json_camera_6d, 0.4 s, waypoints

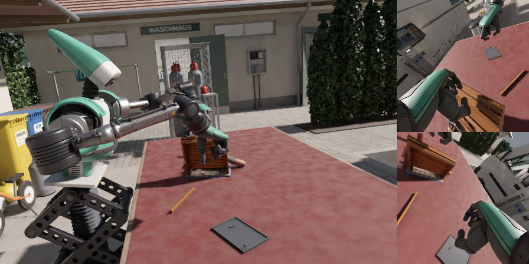R 44 96 854, 10 97 23, 67 -23 70, 13, tips 17 27 106, 17 66 107, 6 44 74, -10 41 66, -21 39 59. L 12 -10 1167, 5 100 3, -74 2 67, 12, tips 17 -28 106, 17 -67 108, 6 -43 74, -10 -40 66, -21 -39 59. Base. Camera 481, -9 -97 -22
{"right": {"position": [0.044, 0.096, 0.854], "rotation": [-0.736, -0.083, 0.672, 0.670, -0.231, 0.705], "gripper": 0.013, "thumb": [0.017, 0.027, 0.106], "index": [0.017, 0.066, 0.107], "middle": [0.006, 0.044, 0.074], "ring": [-0.010, 0.041, 0.066], "little": [-0.021, 0.039, 0.059]}, "left": {"position": [0.012, -0.010, 1.167], "rotation": [-0.668, 0.055, -0.742, -0.742, 0.015, 0.670], "gripper": 0.012, "thumb": [0.017, -0.028, 0.106], "index": [0.017, -0.067, 0.108], "middle": [0.006, -0.043, 0.074], "ring": [-0.010, -0.040, 0.066], "little": [-0.021, -0.039, 0.059]}, "base": [0.000, 0.000, 0.000]}

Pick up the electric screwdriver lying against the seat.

{"right": {"position": [0.044, 0.096, 0.854], "rotation": [-0.736, -0.083, 0.672, 0.670, -0.231, 0.705], "gripper": 0.012, "thumb": [0.017, 0.027, 0.106], "index": [0.017, 0.066, 0.107], "middle": [0.006, 0.044, 0.074], "ring": [-0.010, 0.040, 0.066], "little": [-0.021, 0.039, 0.059]}, "left": {"position": [0.047, -0.012, 1.245], "rotation": [-0.768, 0.020, -0.641, -0.641, -0.017, 0.767], "gripper": 0.013, "thumb": [0.017, -0.027, 0.107], "index": [0.018, -0.067, 0.108], "middle": [0.006, -0.043, 0.073], "ring": [-0.010, -0.040, 0.066], "little": [-0.022, -0.039, 0.060]}, "base": [0.000, 0.000, 0.000]}
